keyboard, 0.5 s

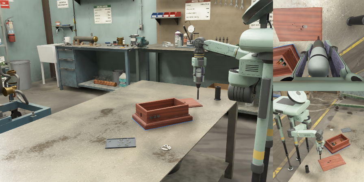R 407 413 1728, 0 100 0, 99 0 17, 35. Base. Camera 1359, -1 27 96, 100 3 0

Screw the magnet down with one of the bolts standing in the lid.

> a67 r57 s53 q17 x35
